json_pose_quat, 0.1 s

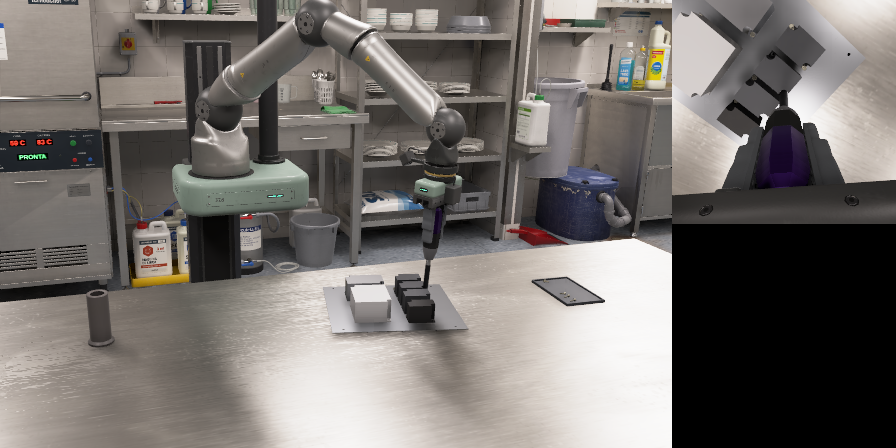R 538 351 168, -6 -4 -100, -53 85 0, 31. Base. Camera 1755 -285 595, -90 31 -29, 32 95 2
{"arm": {"position": [0.538, 0.351, 0.168], "rotation": [0.033, 0.274, -0.961, 0.010], "gripper": 0.031}, "base": [0.000, 0.000, 0.000]}

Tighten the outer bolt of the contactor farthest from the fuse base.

{"arm": {"position": [0.537, 0.358, 0.197], "rotation": [0.037, 0.274, -0.961, 0.011], "gripper": 0.021}}
